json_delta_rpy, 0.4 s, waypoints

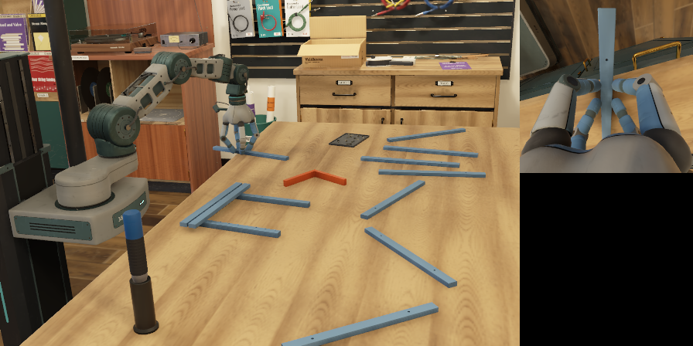R 276 640 780, 1 0 -100, 88 48 0, 33, tips 0 -25 158, 27 0 158, 0 26 158, -25 0 158. Base. Camera 1007 -1332 1400, -30 90 -32, 95 30 -5

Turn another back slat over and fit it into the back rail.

{"arm": {"position": {"x": -0.1, "y": 0.0, "z": -0.6}, "grip": 0.05, "thumb": {"thumb_x": 0.0, "thumb_y": 9.8, "thumb_z": -5.4}, "index": {"index_x": -15.4, "index_y": 0.0, "index_z": -7.3}, "middle": {"middle_x": 0.0, "middle_y": -16.7, "middle_z": -8.6}, "ring": {"ring_x": 16.0, "ring_y": 0.0, "ring_z": -8.0}}}
